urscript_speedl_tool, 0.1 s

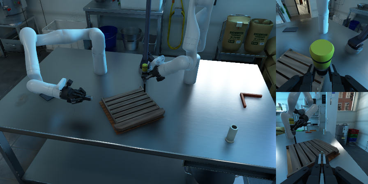R -284 788 966, 98 12 -19, -19 0 -98, 2. L 48 743 1125, -61 59 54, 66 0 75, 31. Camera 914, 0 61 79, 100 0 0

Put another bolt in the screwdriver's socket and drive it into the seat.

speedl(in_tool([0.000, 0.000, 0.000, 0.00, 0.00, 0.00]), a=5) # right
rq_move(255) # right
speedl(in_tool([-0.002, -0.004, -0.005, 0.00, 0.00, 0.00]), a=5) # left
rq_move(254) # left
